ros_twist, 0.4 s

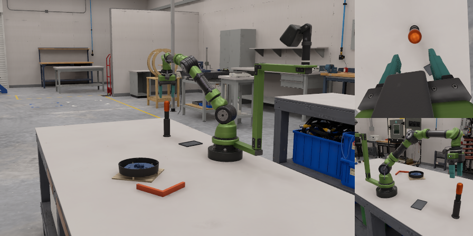R 99 -517 257, -4 -15 -99, -99 17 2, 62. Camera 933 1552 513, -39 -90 -17, -92 40 0

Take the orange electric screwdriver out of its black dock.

twist: {linear: {x: -0.029, y: -0.069, z: -0.121}, angular: {x: -0.03, y: -0.03, z: -0.20}}
gripper: {position: 0.062}
